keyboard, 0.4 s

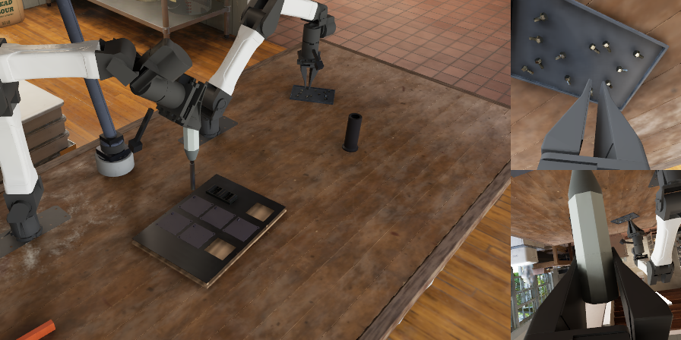R -120 637 1010, 52 62 59, -75 0 66, 34. L 211 853 1625, -1 100 -1, -100 -1 -1, 11. Camera 883, 2 60 80, 100 -4 0

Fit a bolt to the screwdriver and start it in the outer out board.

R> x10 L> a9 f2 w4 q17
